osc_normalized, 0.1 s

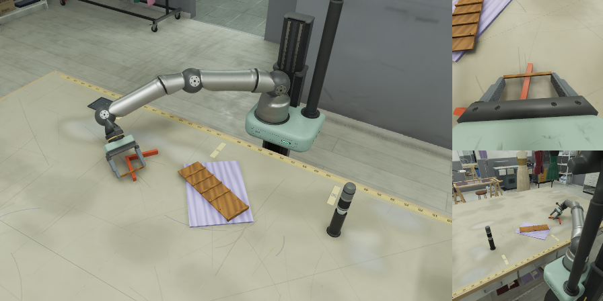R 656 -325 24, 27 66 -70, 92 -39 -1, 96. Base. Camera 1443 446 1030, -69 -33 -65, -47 88 5

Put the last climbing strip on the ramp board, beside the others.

[-0.005, 0.020, 0.057, 0.000, 0.000, 0.000, -0.60, 0.000, 0.000, 0.000]
